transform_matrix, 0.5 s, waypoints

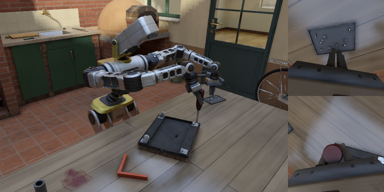R 491 167 199, 27 34 -90, 78 -63 0, 35. L 311 607 42, 0 -1 -100, -56 -83 0, 7. Base. Camera 1088 -810 748, -66 62 -43, 68 73 1
right matrix: 0.571 0.776 0.270 0.491 0.699 -0.631 0.336 0.167 0.431 -0.003 -0.902 0.199; gripper: 0.035
left matrix: 0.828 -0.560 0.002 0.311 -0.560 -0.828 -0.006 0.607 0.005 0.004 -1.000 0.042; gripper: 0.007
base: 0.000 0.000 0.000

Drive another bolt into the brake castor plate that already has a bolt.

right matrix: 0.568 0.776 0.275 0.498 0.694 -0.631 0.346 0.163 0.442 -0.005 -0.897 0.194; gripper: 0.025
left matrix: 0.828 -0.560 0.002 0.310 -0.560 -0.828 -0.006 0.607 0.005 0.004 -1.000 0.042; gripper: 0.009
